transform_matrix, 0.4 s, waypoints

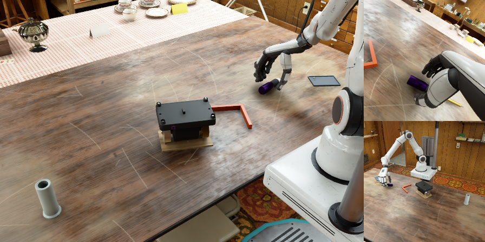R 537 -214 42, -4 21 -98, 98 20 0, 72, tips 21 21 177, 30 115 178, 6 113 178, -17 114 172, -39 115 155. Camera -271 785 766, 66 -46 -60, -58 -82 0
matrix: -0.198 0.979 -0.039 0.537 0.956 0.202 0.213 -0.214 0.217 0.005 -0.976 0.042; gripper: 0.072; thumb: 0.021 0.021 0.177; index: 0.030 0.115 0.178; middle: 0.006 0.113 0.178; ring: -0.017 0.114 0.172; little: -0.039 0.115 0.155

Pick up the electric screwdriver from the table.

matrix: -0.192 0.980 -0.047 0.537 0.955 0.198 0.223 -0.213 0.228 -0.002 -0.974 0.027; gripper: 0.062; thumb: 0.022 0.028 0.176; index: 0.030 0.106 0.178; middle: 0.006 0.109 0.178; ring: -0.017 0.110 0.172; little: -0.039 0.112 0.155
